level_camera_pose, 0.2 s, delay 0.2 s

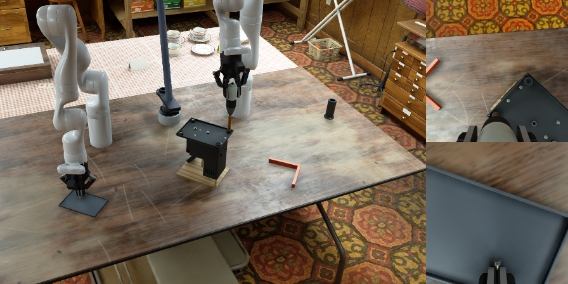R -423 1183 1308, 0 100 0, -100 0 2, 2. L 110 844 1487, 10 95 -29, -94 0 -33, 36. Camera 1211, 3 58 81, 100 -5 0
R394796577500600500400500502002 L528711622510595471406500467036

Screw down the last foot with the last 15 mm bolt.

R394796577500600500400500502000 L528712622510595471406500467000
